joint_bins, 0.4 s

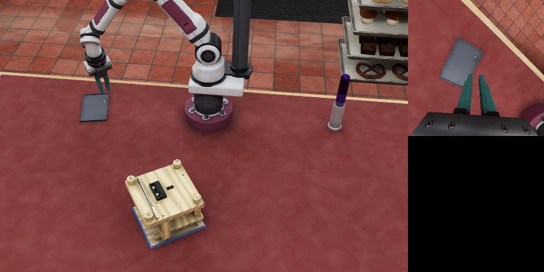R joints 84 30 113 -28 46 -118, -3 -368 91, -17 0 -98, -56 82 9, 14. Camera 1340 169 1224, -71 -10 -70, -13 99 -1

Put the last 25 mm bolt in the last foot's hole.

161 173 82 156 145 96 43
